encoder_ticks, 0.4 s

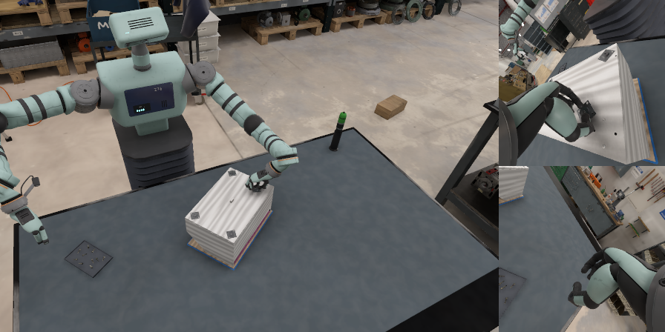R joints 61 91 -56 87 119 -58 5, 541 -444 272, 0 0 -100, 94 34 0, 12, tips 14 23 91, 14 57 91, 6 37 62. L joints 51 37 -9 63 132 -140 -33, 530 275 167, 0 0 -100, 26 97 0, 5, tips 15 -27 90, 15 -52 91, 6 -38 53. Torso joints 266. Base. Camera 1308 -183 1151, -64 34 -69, 43 90 5
2737,3079,1415,3037,3404,1387,2105,12,14,23,91,14,57,91,6,37,62,2633,2468,1943,2767,3551,453,1672,5,15,-27,90,15,-52,91,6,-38,53,266,0,0,2048

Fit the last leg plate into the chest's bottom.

2737,3079,1415,3037,3404,1387,2105,12,14,23,91,14,57,91,6,37,62,2623,2492,1966,2756,3541,469,1663,0,16,-32,88,16,-47,89,6,-37,53,266,0,0,2048
